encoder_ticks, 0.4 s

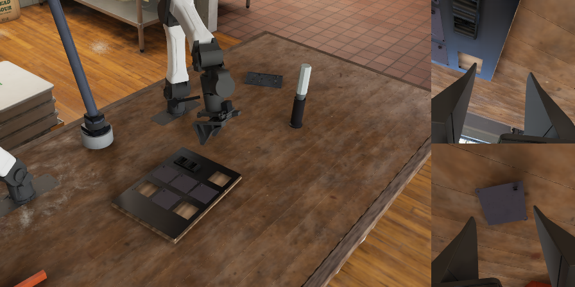R joints -72 24 94 62 90 -103, 134 -677 41, 0 -1 -100, -50 87 -1, 75. L joints 23 -4 116 49 93 34, 326 170 88, 32 -7 -94, -18 97 -14, 66. Camera 1034 -653 883, -51 62 -60, 75 66 4
1223,2318,3121,2750,3072,881,75,2312,1999,3371,2606,3111,2439,66

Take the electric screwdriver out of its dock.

1223,2318,3130,2741,3072,881,75,2168,1811,3495,2507,3134,2341,66
